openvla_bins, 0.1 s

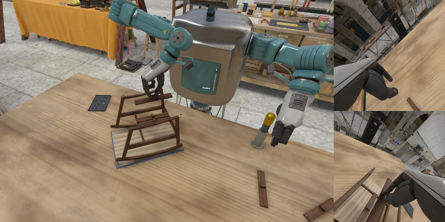R -51 -62 712, -2 76 65, -96 17 -23, 0, tips 15 38 124, 16 57 125, 6 44 67. L 302 75 521, -1 76 65, 46 -57 68, 12, tips 15 -28 125, 15 -65 126, 7 -44 74. Base. Camera 678, 1 -76 -65

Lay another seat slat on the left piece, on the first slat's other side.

129 140 135 128 128 128 0 128 128 128 128 128 128 128 128 128 128 128 128 128 128 128 32 128 128 128 128 128 128 128 128 128 128 128 128
